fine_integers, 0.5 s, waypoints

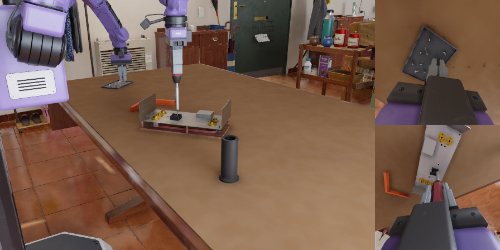R 452 -161 959, 0 1 -100, -30 -95 -1, 28. L 501 531 793, 1 2 -100, 89 -46 0, 7. Base. Camera -7 -1072 1155, 45 82 -35, 88 -48 -2
45201,-16081,95872,-30969,4791,82,2827,50129,53090,79263,-26763,-16272,-346,660,0,0,0

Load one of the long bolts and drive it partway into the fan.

45183,-16064,95967,-30970,4789,83,0,50087,53224,78849,-26692,-16225,-473,830,0,0,1
